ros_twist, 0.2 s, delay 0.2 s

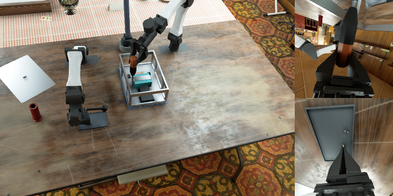R 530 -339 776, 0 4 -100, 100 9 0, 2. L 335 -63 964, 58 -74 -34, 78 62 1, 34. Camera 1401 -410 2071, -58 25 -78, 29 95 9

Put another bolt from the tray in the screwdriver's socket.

right_twist: {linear: {x: 0.000, y: 0.000, z: 0.000}, angular: {x: 0.00, y: 0.00, z: 0.00}}
right_gripper: {position: 0.000}
left_twist: {linear: {x: 0.000, y: 0.003, z: -0.011}, angular: {x: -0.02, y: 0.00, z: 0.01}}
left_gripper: {position: 0.024}
